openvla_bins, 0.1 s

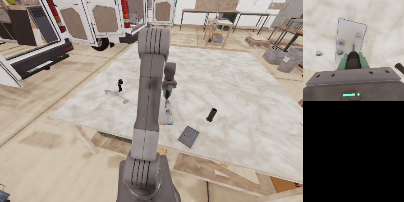R 120 -46 889, 0 73 68, 97 -17 18, 33. Base. Camera 736, 0 -73 -68

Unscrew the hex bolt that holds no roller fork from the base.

128 128 128 128 129 129 0 128 128 128
